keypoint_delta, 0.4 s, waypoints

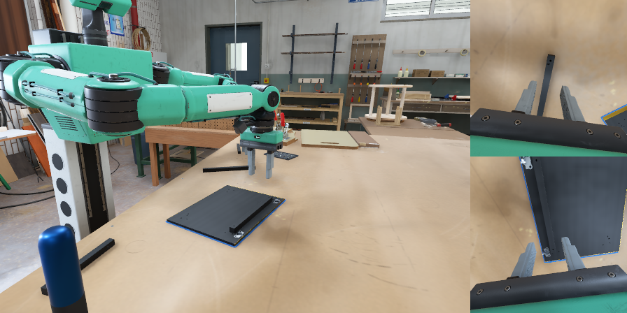R 72 264 758, 0 100 -1, -85 0 53, 44. L 47 305 1155, 0 100 0, 19 0 -98, 40. Base. Camera 391, 0 28 96, 100 0 0

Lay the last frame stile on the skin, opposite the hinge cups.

R500500500504500498496500502 L449556493498500505501500494 B500500500
